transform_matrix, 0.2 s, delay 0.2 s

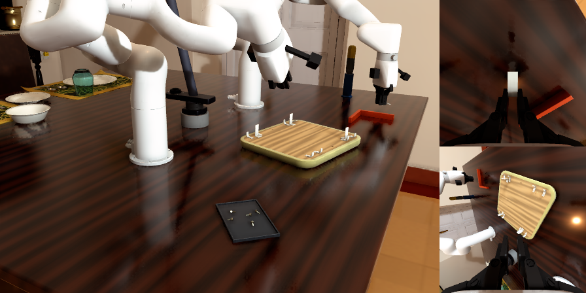R 411 -235 249, 0 72 -70, 0 -70 -72, 14. L 555 498 55, 1 -2 -100, 66 -75 2, 14. Camera 765 -1201 454, -45 82 -35, 88 48 0
right matrix: 1.000 -0.001 0.002 0.411 -0.002 -0.698 0.716 -0.235 0.001 -0.716 -0.698 0.249; gripper: 0.014
left matrix: 0.750 0.662 0.009 0.555 0.662 -0.750 -0.015 0.498 -0.004 0.017 -1.000 0.055; gripper: 0.014

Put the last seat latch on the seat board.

right matrix: 1.000 0.001 0.001 0.415 0.000 -0.665 0.747 -0.191 0.001 -0.747 -0.665 0.250
left matrix: 0.937 0.348 0.009 0.535 0.345 -0.925 -0.163 0.424 -0.048 0.156 -0.987 0.092; gripper: 0.000
